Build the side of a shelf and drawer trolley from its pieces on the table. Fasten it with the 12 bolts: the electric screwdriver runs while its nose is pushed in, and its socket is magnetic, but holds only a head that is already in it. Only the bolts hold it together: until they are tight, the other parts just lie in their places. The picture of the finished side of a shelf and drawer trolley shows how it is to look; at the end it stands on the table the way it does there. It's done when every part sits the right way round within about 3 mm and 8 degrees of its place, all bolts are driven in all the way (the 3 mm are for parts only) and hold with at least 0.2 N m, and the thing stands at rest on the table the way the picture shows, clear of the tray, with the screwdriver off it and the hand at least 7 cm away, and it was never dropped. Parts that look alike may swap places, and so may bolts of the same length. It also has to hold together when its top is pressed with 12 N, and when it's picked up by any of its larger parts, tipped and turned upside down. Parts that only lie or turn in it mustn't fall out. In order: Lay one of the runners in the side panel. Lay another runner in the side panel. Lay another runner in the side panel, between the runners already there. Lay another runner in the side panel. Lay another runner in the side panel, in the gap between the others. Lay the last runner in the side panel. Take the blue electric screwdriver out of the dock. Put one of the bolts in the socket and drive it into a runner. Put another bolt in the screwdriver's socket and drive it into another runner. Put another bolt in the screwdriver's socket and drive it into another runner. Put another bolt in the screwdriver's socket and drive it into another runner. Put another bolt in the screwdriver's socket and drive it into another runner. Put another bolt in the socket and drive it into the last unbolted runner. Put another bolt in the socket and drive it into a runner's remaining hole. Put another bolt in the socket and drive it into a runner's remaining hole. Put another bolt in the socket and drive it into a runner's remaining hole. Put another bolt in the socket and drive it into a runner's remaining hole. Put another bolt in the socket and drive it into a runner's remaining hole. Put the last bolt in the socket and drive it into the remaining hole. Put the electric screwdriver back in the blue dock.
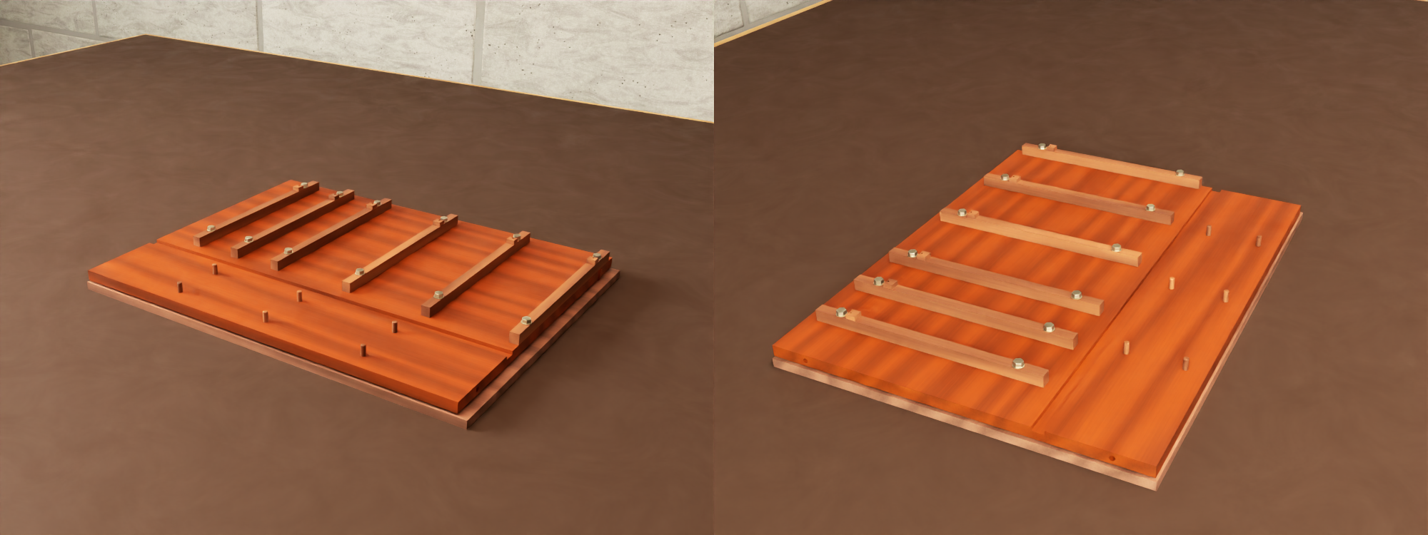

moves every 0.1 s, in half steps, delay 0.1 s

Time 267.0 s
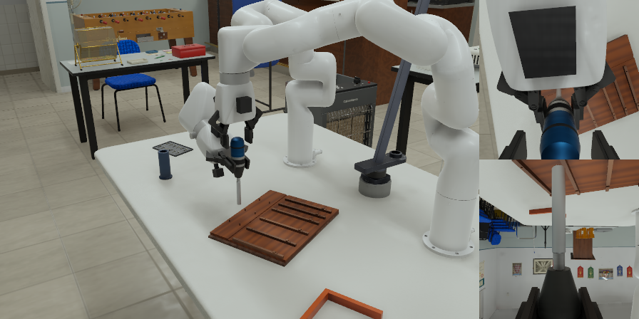C523 R497621535554525419583500556037e537538622 L496606536500600500588500548062e599537510

L497526500
L498520501
L501512502
hold
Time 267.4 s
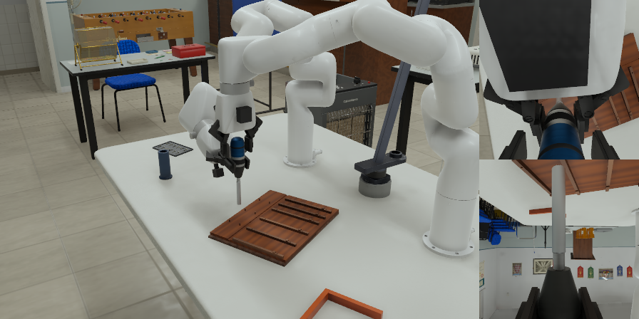C523 R497621535554525419583500556037e537538622 L496612536501600500588500548062e599537510

hold
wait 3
L500498500500500500460
L500498500500500500460
L500500500500500500460
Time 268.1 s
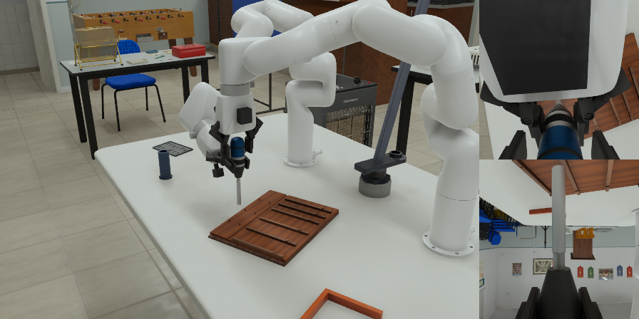C523 R497621535554525419583500556037e537538622 L496612536500600500588500548060e599537510

L500500500500500500460
L500500500500500500460
L500500500500500500460
L500500500500500500490
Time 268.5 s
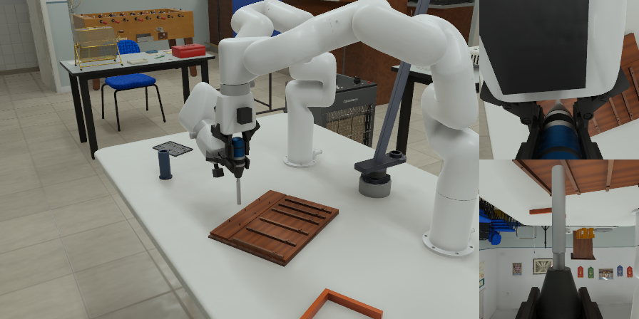C523 R497621535554525419583500555037e537538622 L496612537500600500588500548037e599537510

L500500500500500500490
L499500498500500500490
hold
hold
hold
L500500500
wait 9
R500500500500500500523
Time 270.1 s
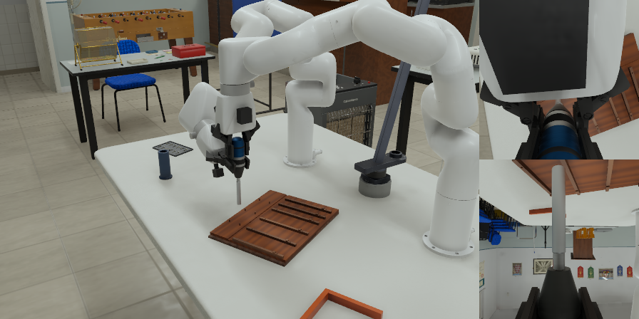C523 R497621535554525419583500555037e537538622 L496612536500600500588500548037e599537510

hold
hold
hold
hold
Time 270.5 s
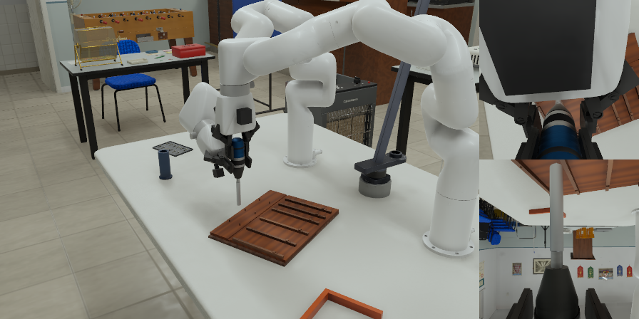C523 R497621535554525419583500555060e537538622 L496612536500600500588500548037e599537510

hold
hold
hold
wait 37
R492500518
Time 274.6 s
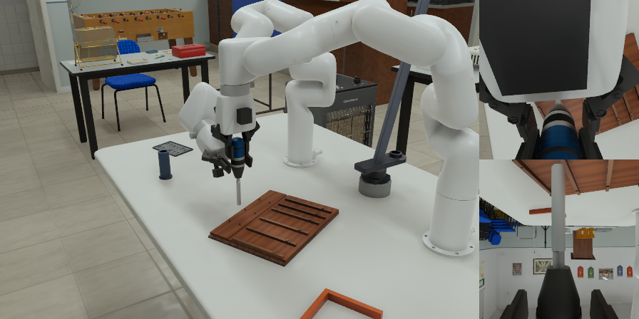C523 R497621535554525419583500555060e537538622 L496612536500600500588500548037e599537510

R482498540500500500460
R465494566501500502460
R462492578500498503460
R457498591501498513460
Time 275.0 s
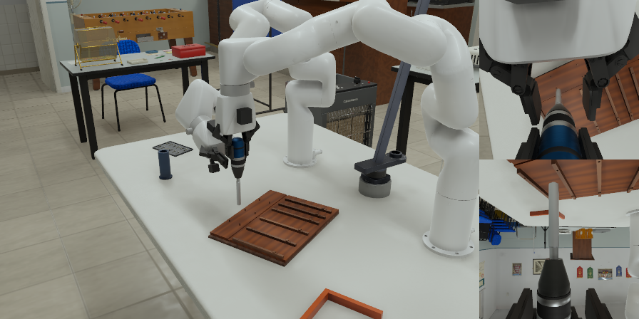C523 R492620545554526420583501556046e536537624 L496612536500600500588500548037e599537510

R463508588501494523468
R466512589504490531500 L500490500500488500500
R464514593504488534500e501492526 L500480497500470500500
R466514589502488536500 L499466496500452500500
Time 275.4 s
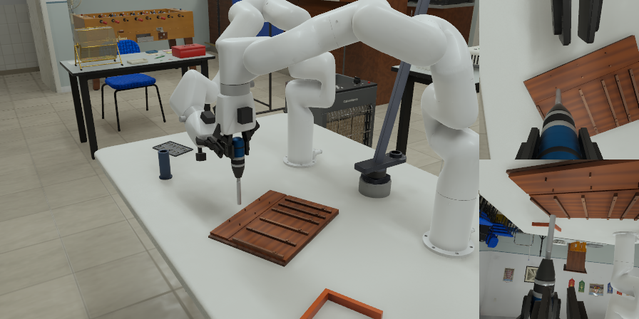C523 R484622564551536422579515559010e535535631 L496611536501600500584500554037e599537510

R473516585504486534500 L501458492500438500500
R470514587505484536500 L502454493500428500500
R471512585506484534500 L500452494500428500500
R471512585506484534500 L499454496500428500500
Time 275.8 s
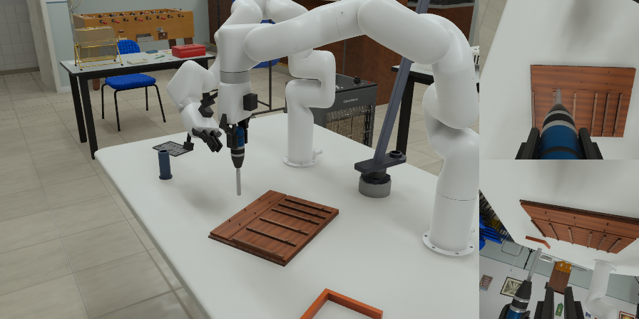C523 R478625583548550428567532567010e535533637 L496603535500600500551500586037e600536511

R473514585507482532500 L499456496500428500500
R473514585507480532500 L498456494500426500500
R471512585507480532500 L499458493500428500500
R466510586507480532500 L499460496500430500500
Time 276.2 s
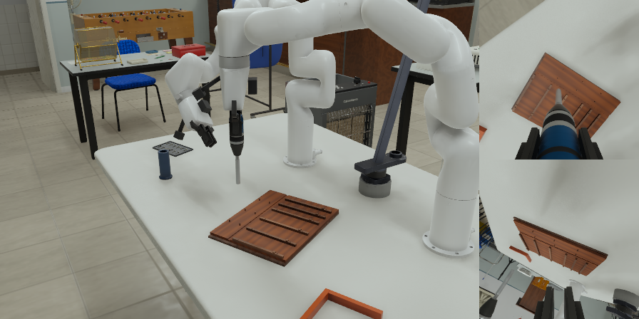C523 R472628604542566437546544577010e537531645 L496593534500600500493500600037e600536512

R468510587508480530500 L498460494500434500500
R468510587510478529500 L499468496499448498500
R469510589508478527500e497500500 L502478499499466498500
R469512586508476527500 L500486500500482500500
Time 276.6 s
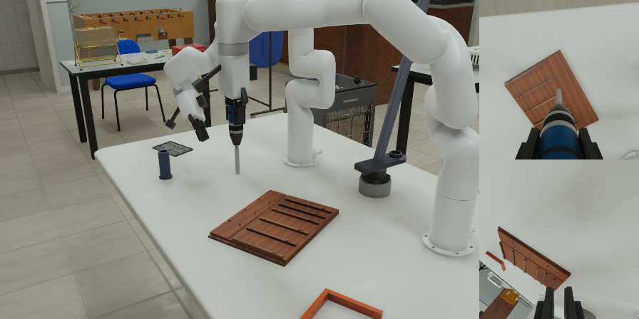C523 R465630620536576446526548584010e537531647 L496587533501600500457501590037e599537512

R466512589510476526500
R466514589511476525500
R469516592513474526500
R472514592513474526500
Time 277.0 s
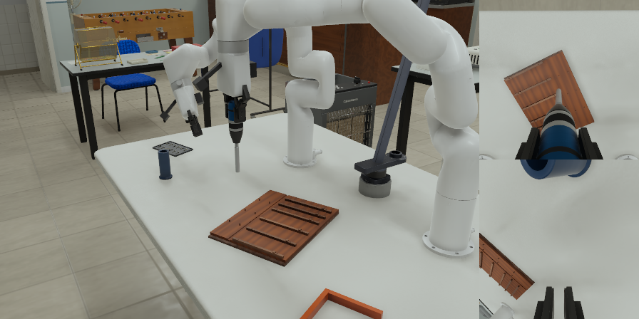C523 R458633642528587459498544590010e534532646 L496586533501600500453500588037e599537512

R475514589513474523500
R473514590513474523500e485506489
R473514585511472522500
R472514589513472521500
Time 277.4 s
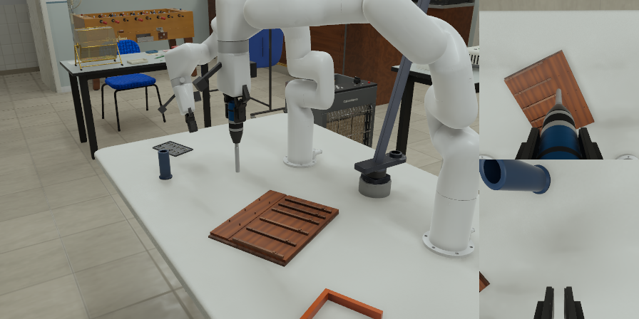C523 R453636658520593469477535591010e533532645 L496586533501600500453500588037e599537512

R470516590516472521500
R469514589517472520500
R469512583516472518500
R465512584516470518500
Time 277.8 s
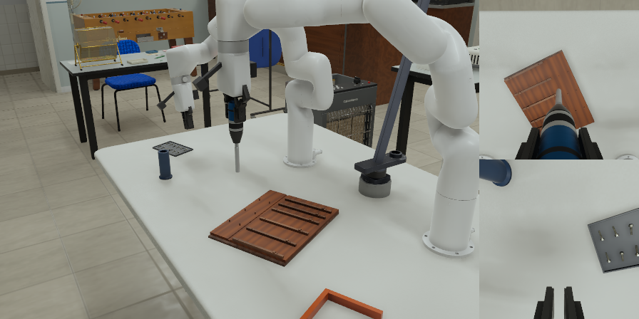C523 R447639677512598483454521586010e527534643 L496586533500600500453500588037e599537512

R468514584517472517500
R469514586516472515500e466516495
R472512583516474512500
R476508567511482509500
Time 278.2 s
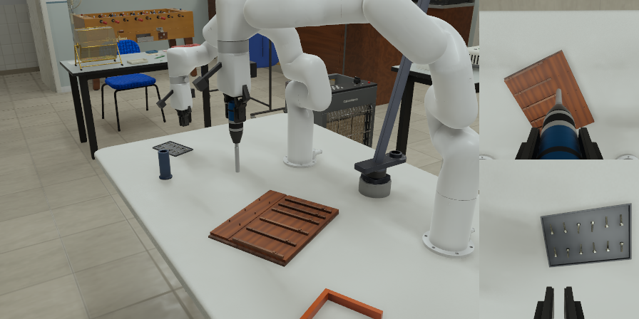C523 R441642695503600495435506576010e520538642 L496586533500600500453500588037e599537512

R483504550507492505500
R490500525
R495500507
R498500501
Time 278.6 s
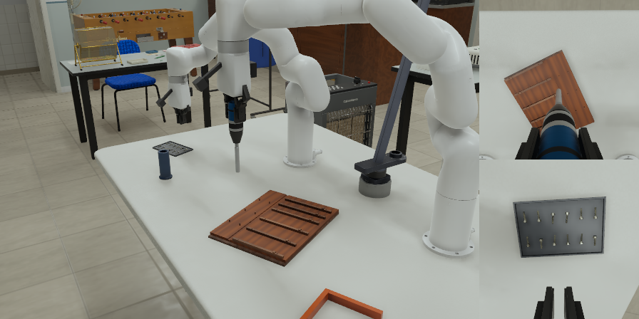C523 R437642704501600500430501572010e515540643 L496586533500600500453500588037e599537512

hold
hold
hold
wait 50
R502500493505500496500
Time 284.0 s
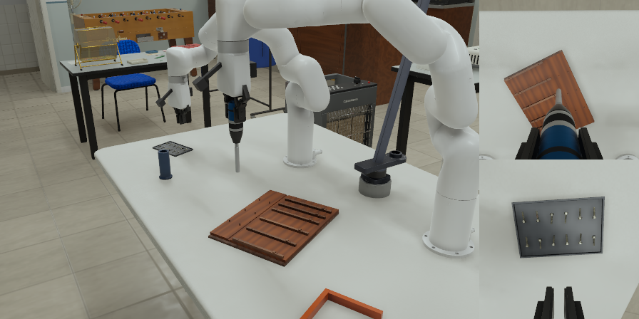C523 R437642704501600500431500572010e515540643 L496586533501600500453500588037e599537512

R505500482512500487500
R508512466520500480500
R510534460523502477500
R511560461520500480500
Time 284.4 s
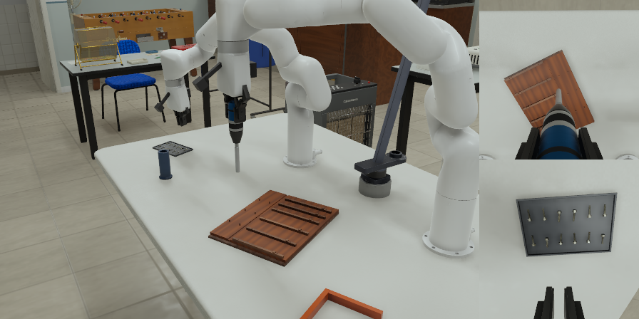C523 R438644699510599510431500572010e514542639 L496586533501600500453500588037e599537512

R506578473511500488500e463540461
R502576490
R500558497
R497534500 L500498500
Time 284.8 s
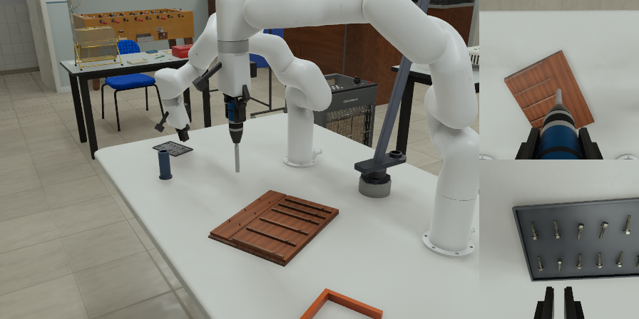C523 R440660694518597516431501573010e506550631 L496586533500600500453500588037e599537512

R500516500
hold
hold
hold
hold
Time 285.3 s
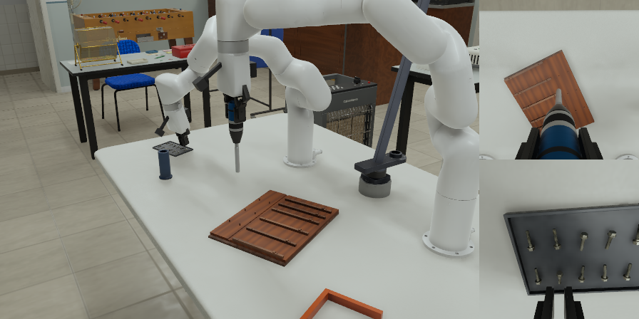C523 R440662694518597516431500573010e505551631 L496586533501600500453500588037e599537512

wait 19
R498504501
R498506501
R498510501
R498508501
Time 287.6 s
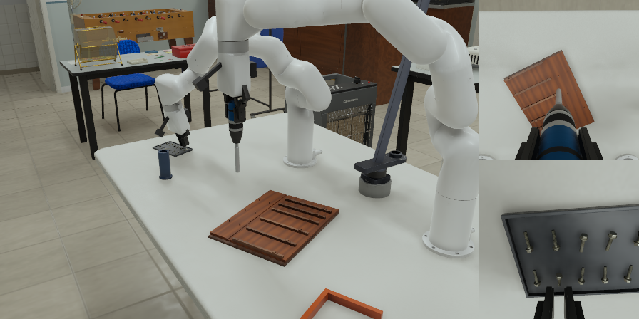C523 R439663694518597516431501573010e504551632 L496586533501600500453500588037e599537512

R500508500
R500506500
R500506500
R501506502
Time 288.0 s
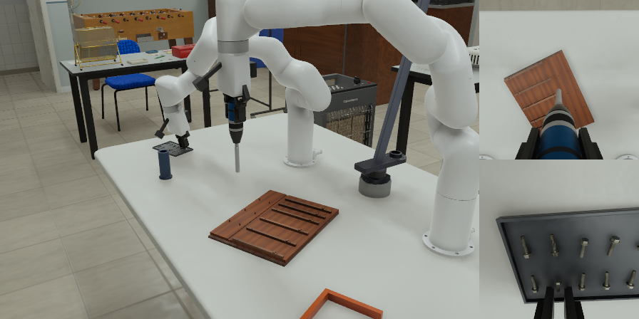C523 R439665695518597516431500573010e504552632 L496586533501600500453500588037e599537512

R500504500
R502504499
R500502500
R500504500
R500504500
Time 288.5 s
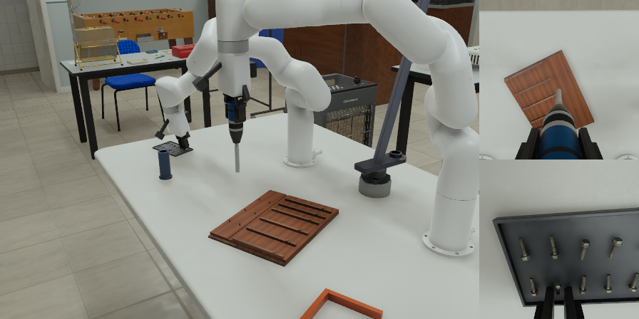C523 R439666695518597516431500573009e503553632 L496586533501600500453500588037e599537512

R500500500
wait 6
R500502500
R500506500
hold
R500500500
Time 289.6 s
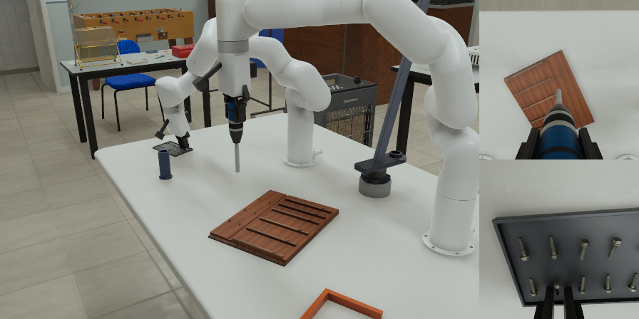C523 R439666695518597516431500573010e503553632 L496586533501600500453500588037e599537512

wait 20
R500500500500500500495
R500500500500500500495
R500500500500500500495
R500500500500500500492
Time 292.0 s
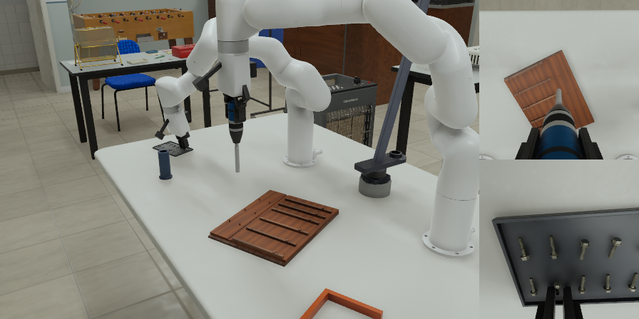C523 R439666695518597516431500573003e503553632 L496586533501600500453500588037e599537512

hold
hold
hold
hold
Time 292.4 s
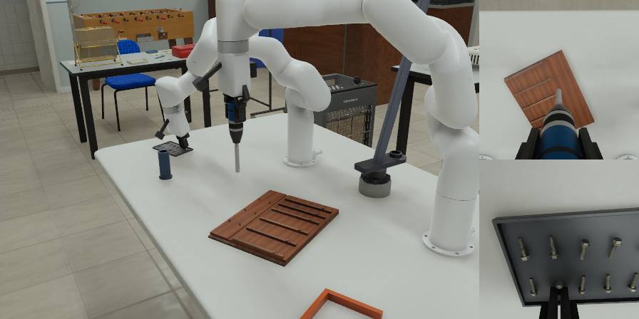C523 R439666695518597516431500573002e503553632 L496586533501600500453500588037e599537512

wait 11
R502484499
R503464497
R502446487495494497500
R507444472488486489500
R508438455482480486500
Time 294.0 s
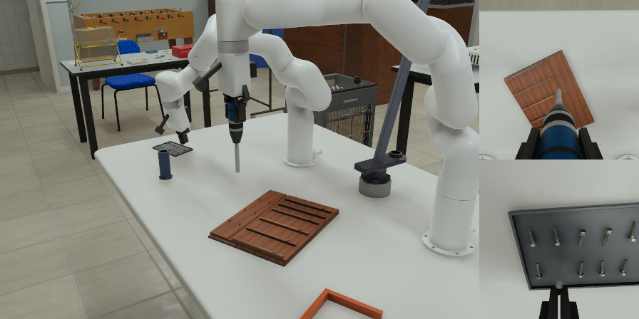C523 R440659694518597515430502572002e507549632 L496586533501600500453500588037e599537512

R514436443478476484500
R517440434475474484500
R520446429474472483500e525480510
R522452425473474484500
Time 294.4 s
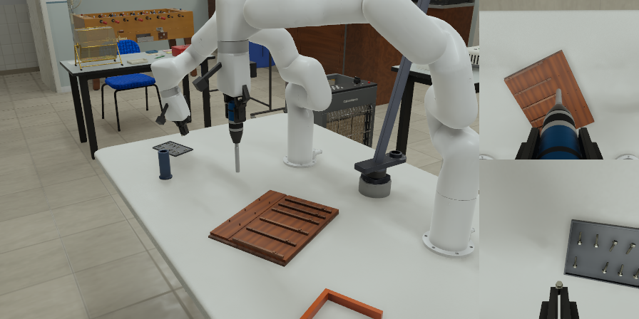C523 R442646682525597505420518557002e514542636 L496586533501600500453500588037e599537512

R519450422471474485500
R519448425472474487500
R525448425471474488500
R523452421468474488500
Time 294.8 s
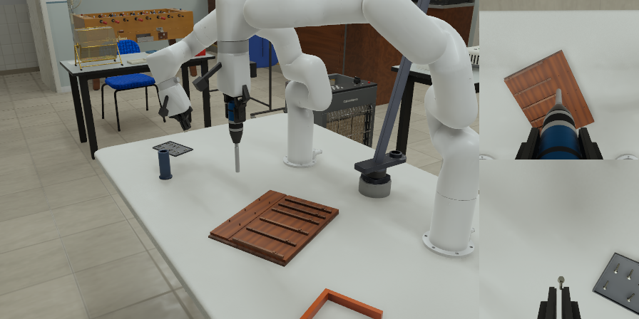C523 R447636667535593492414535536005e519539639 L496586533501600500453500588037e599537512

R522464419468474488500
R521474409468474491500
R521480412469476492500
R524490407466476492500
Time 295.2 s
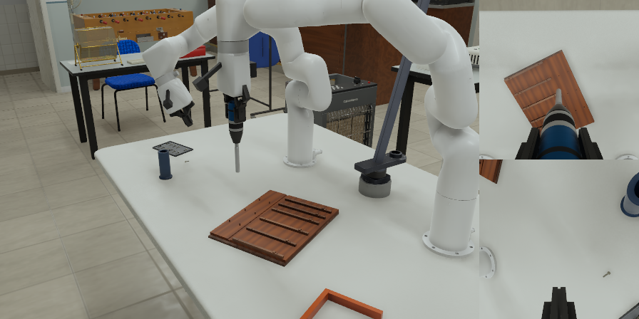C523 R452627647544587478412547507000e522537641 L496586533501600500453500588037e599537512

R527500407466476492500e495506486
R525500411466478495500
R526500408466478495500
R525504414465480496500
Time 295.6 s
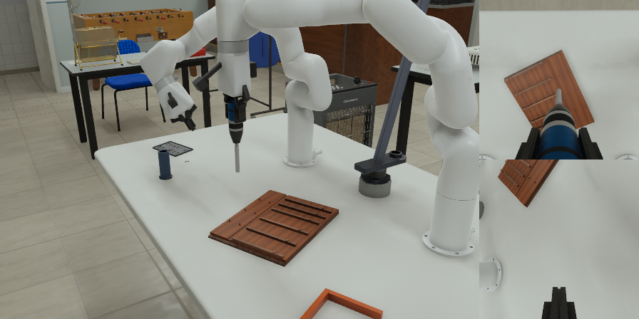C523 R458626627553578467415549480000e522538639 L496586533501600500453500588037e599537512

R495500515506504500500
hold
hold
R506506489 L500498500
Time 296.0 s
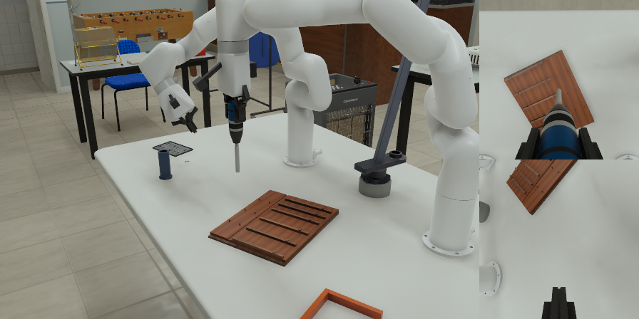C523 R457625628552578466415548480000e522537639 L496586533501600500453500588037e599537512

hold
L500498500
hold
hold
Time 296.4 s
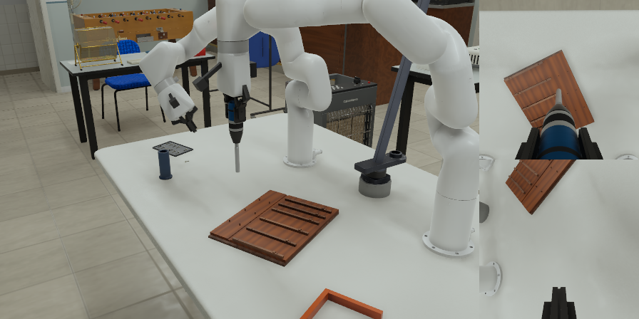C523 R458626627553578467415549479000e522537639 L496586533501600500453500588037e599537512

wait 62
R500500500500500500514
R500490500508506501510
R500476503520514501500
R495464512534524505500
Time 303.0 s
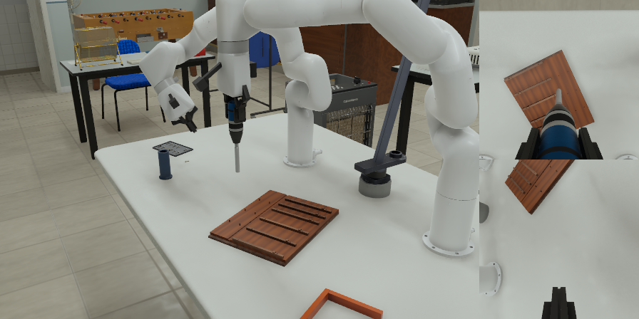C523 R458625627552579468415550484001e524536640 L496586533501600500453500588037e599537512

R493464525543534507500
R486474542548540509500
R484490557548542509500
R483500566546544513500
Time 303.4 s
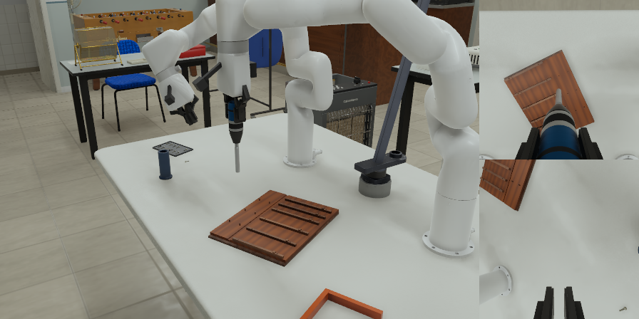C523 R456619632543588481413546515010e531533643 L496586533501600500453500588037e599537512

R482502564543542515500
R482506564541542517500
R483516563540542518500
R482532561536540519500
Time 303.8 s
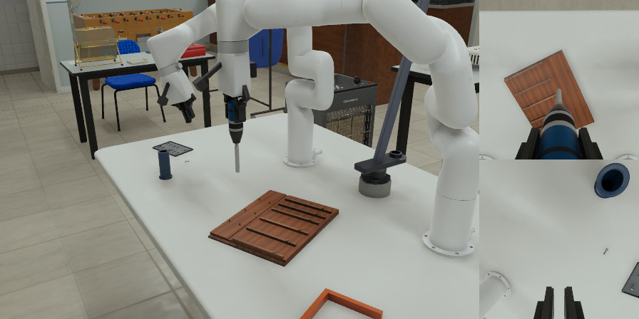C523 R452620646531595498421527555010e536531648 L496586533501600500453500588037e599537512

R485552559531534518500
R490572549523526514500
R494582535514516509500
R496596525508510506500e464514459
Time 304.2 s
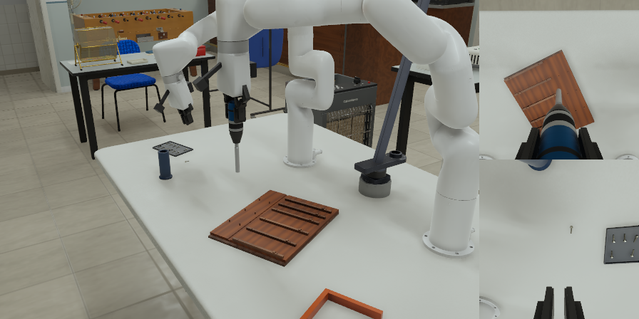C523 R449629658521597513436504577010e536531648 L496586533500600500453500588037e599537512

R495602515
R497598508
R499594508
R501578502
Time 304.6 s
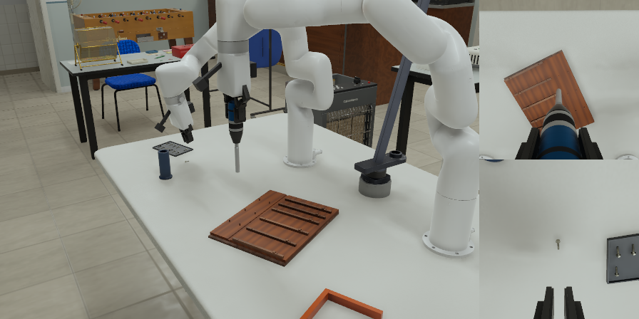C523 R448649662520597516440500580010e527535639 L496586533500600500453500588037e599537512

R503556503
R500530503
hold
hold
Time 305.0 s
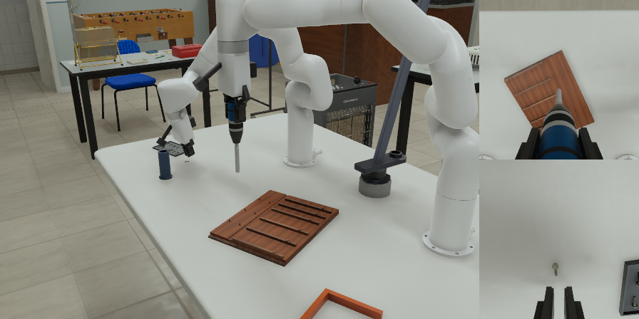C523 R448662662520597516440499580010e520540635 L496586533501600500453500588037e599537512

hold
hold
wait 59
R499502498500498500500
R497506497500496500500
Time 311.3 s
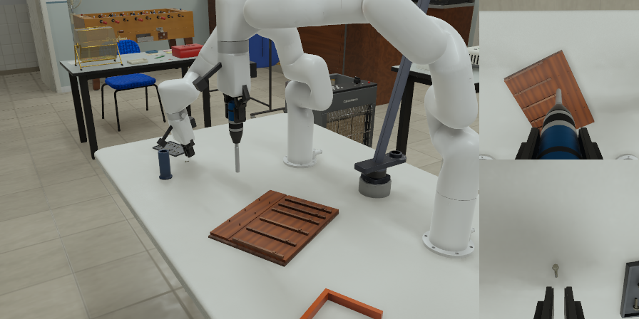C523 R448662662519597515440499580010e520539635 L496586533501600500453500588037e599537512

R498508494499496498500
R498508494497496500500
R498508494498496501500
R500510497500496500500
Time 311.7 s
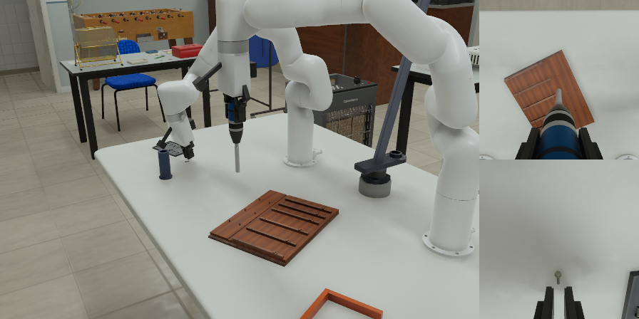C523 R448664661519597515437500578010e519540634 L496586533501600500453500588037e599537512

R499510498
R498508501
R500506500
R500506500
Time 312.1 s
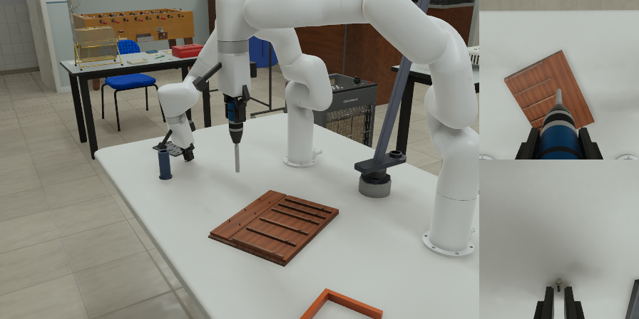C523 R447665661519597515436500577010e518541633 L496586533501600500453500588037e599537512

R501506502
R500504500
R500502500
R500504500
R500500500
hold
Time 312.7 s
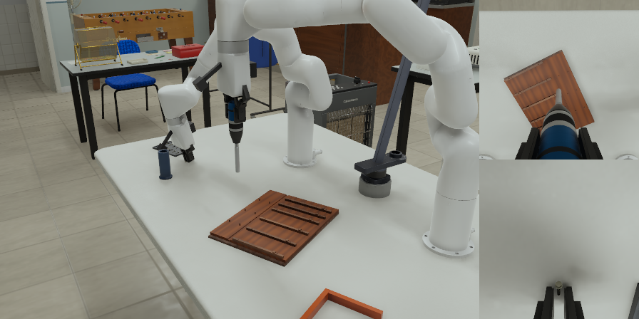C523 R447666661519597515436500577010e517541633 L496586533501600500453500588037e599537512

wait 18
R500500500500500500490
hold
hold
hold
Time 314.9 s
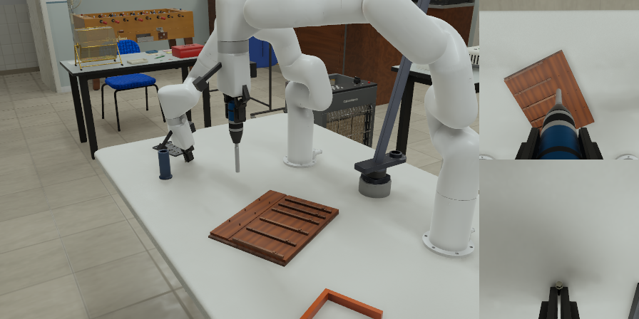C523 R447666661519597515436500577002e517541633 L496586533501600500453500588037e599537512

hold
hold
hold
hold
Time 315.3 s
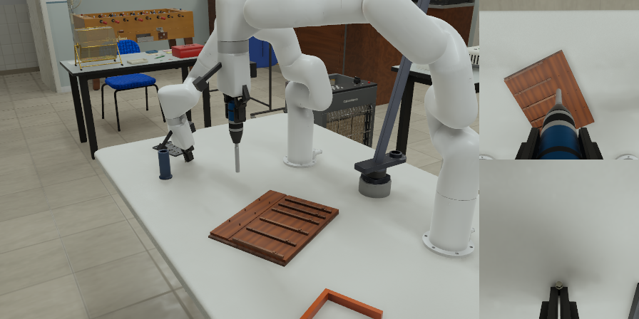C523 R447666661519597515436500577002e517541633 L496586533501600500453500588037e599537512

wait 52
R500502500
hold
hold
hold
hold
hold
hold
hold
hold
Re499496517
hold
hold
hold
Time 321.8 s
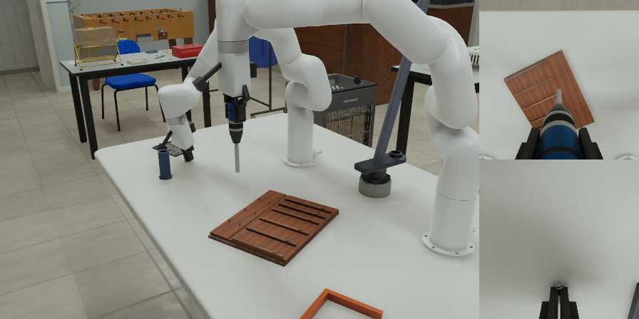C523 R447666661519597515436500577002e517541635 L496586533501600500453500588037e599537512

hold
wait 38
R500492500
R501472502
R501448502
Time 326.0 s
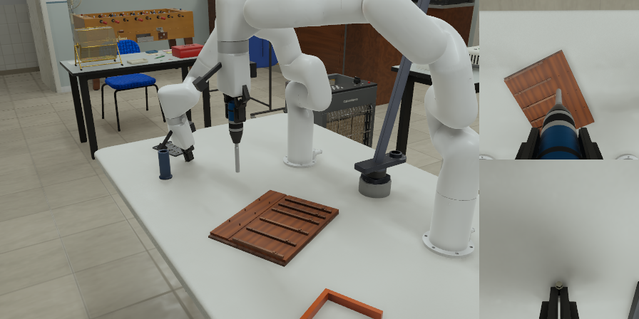C523 R448665661519597515436500577002e517541635 L496586533501600500453500588037e599537512

R504430499
R510418496
R517404501
R524400494496496495500
